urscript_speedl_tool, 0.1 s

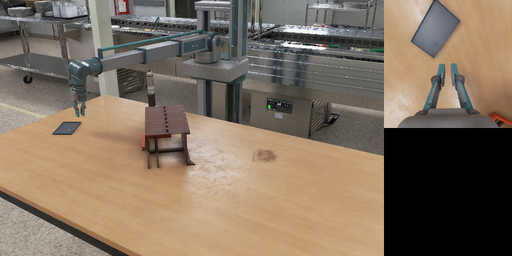R -554 659 1714, -16 97 18, 81 2 59, 13. Base. Camera 763, -1 40 92, 100 3 0

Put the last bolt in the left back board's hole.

speedl(in_tool([0.086, -0.097, 0.118, -0.09, -0.33, 0.24]), a=5)
rq_move(221)
set_base([0.000, 0.000, 0.00])
